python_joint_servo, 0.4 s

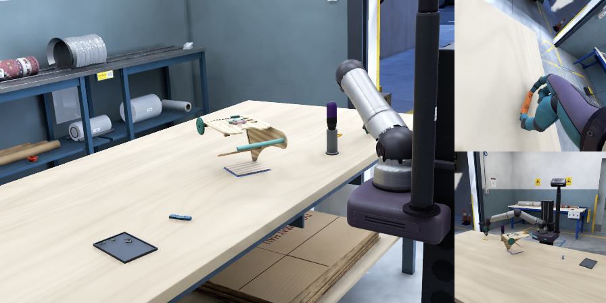R joints 40 63 -34 48 -3 56 66, 399 -620 18, 0 1 -100, -46 -89 -1, 36, tips 16 13 120, 15 83 121, 7 44 63, -9 41 57, -21 41 52. Torso joints 497. Base. Camera -509 1482 622, 59 -75 -28, -79 -60 -6
arm.servo_j([0.707, 1.102, -0.601, 0.830, -0.051, 0.982, 1.151])
arm.gripper.move(0.036)
arm.move_thumb(0.016, 0.013, 0.120)
arm.move_index(0.015, 0.083, 0.121)
arm.move_middle(0.007, 0.044, 0.063)
arm.move_ring(-0.009, 0.041, 0.057)
arm.move_little(-0.021, 0.041, 0.052)
torso.move(0.497)
base.move(0.000, 0.000, 0.000)

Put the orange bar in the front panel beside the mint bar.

arm.servo_j([0.710, 1.099, -0.601, 0.823, -0.050, 0.990, 1.146])
arm.gripper.move(0.021)
arm.move_thumb(0.015, 0.014, 0.119)
arm.move_index(0.016, 0.078, 0.120)
arm.move_middle(0.007, 0.045, 0.063)
arm.move_ring(-0.010, 0.043, 0.056)
arm.move_little(-0.021, 0.041, 0.051)
